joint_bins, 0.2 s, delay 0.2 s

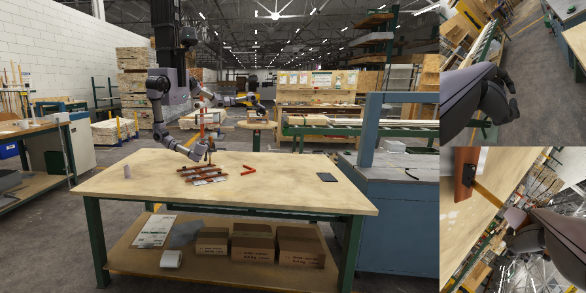R joints -6 -5 77 -103 86 -20, 371 37 908, 60 80 -11, -80 58 -12, 0, tips 35 63 103, 21 37 68, 5 36 68, -11 32 64, -25 29 62. L joints 34 53 54 34 -63 12, 503 772 1058, 0 1 -100, -78 -63 0, 2, tips 16 -34 109, 22 -58 110, 5 -43 74, -11 -40 66, -27 -38 59. Torso joints 548. Base. Camera 1084 -1553 1384, -39 88 -26, 92 40 0

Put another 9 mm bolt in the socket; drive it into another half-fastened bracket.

128 128 127 128 128 127 0 128 128 128 128 128 128 128 128 128 128 128 128 128 128 128 128 128 128 128 128 128 4 128 128 128 128 128 128 128 128 128 128 128 128 128 128 128 128 128 128 128
